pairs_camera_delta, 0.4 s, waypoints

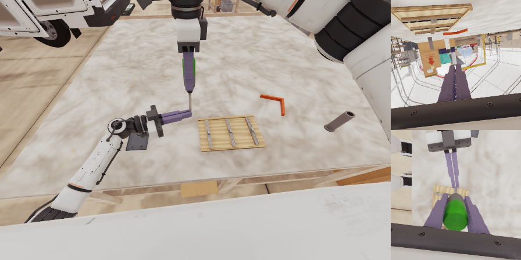R -21 -155 417, -1 56 83, -9 -82 56, 37. L -30 -68 538, 93 -25 28, -36 -77 52, 3. Base. Camera 556, 0 -57 -82

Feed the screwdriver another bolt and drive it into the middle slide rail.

R: position x=+0 y=+1 z=+1 rotation rx=+0.0 ry=-0.1 rz=+0.3 grip=-10 | L: position x=+0 y=+1 z=+1 rotation rx=+0.0 ry=+0.1 rz=-0.2 grip=+15 | base forward=+0 left=+0 turn_left=+0.0
